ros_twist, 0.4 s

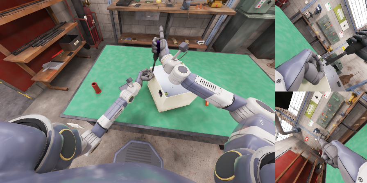R 588 20 1148, 35 93 13, 93 -37 8, 0, tips 66 95 80, 22 35 70, 6 30 61, -11 28 55, -28 42 72. L 568 -38 953, 38 -92 10, -93 -38 0, 0, tips 19 -40 106, 19 -53 107, 7 -44 65, -10 -42 58, -21 -41 53. Base. Camera 106 9 1377, 57 7 -82, 13 -99 0

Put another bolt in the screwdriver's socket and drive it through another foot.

right_twist: {linear: {x: -0.001, y: 0.001, z: 0.005}, angular: {x: 0.00, y: 0.00, z: 0.00}}
right_gripper: {position: 0.000}
right_thumb: {thumb_x: 0.000, thumb_y: 0.000, thumb_z: 0.000}
right_index: {index_x: 0.000, index_y: 0.000, index_z: 0.000}
right_middle: {middle_x: 0.000, middle_y: 0.000, middle_z: 0.000}
right_ring: {ring_x: 0.000, ring_y: 0.000, ring_z: 0.000}
right_little: {little_x: 0.000, little_y: 0.000, little_z: 0.000}
left_twist: {linear: {x: 0.000, y: 0.000, z: 0.000}, angular: {x: 0.00, y: 0.00, z: 0.00}}
left_gripper: {position: 0.000}
left_thumb: {thumb_x: 0.000, thumb_y: 0.000, thumb_z: 0.000}
left_index: {index_x: 0.000, index_y: 0.000, index_z: 0.000}
left_middle: {middle_x: 0.000, middle_y: 0.000, middle_z: 0.000}
left_ring: {ring_x: 0.000, ring_y: 0.000, ring_z: 0.000}
left_little: {little_x: 0.000, little_y: 0.000, little_z: 0.000}
cmd_vel: {linear: {x: 0.000, y: 0.000}, angular: {z: 0.000}}
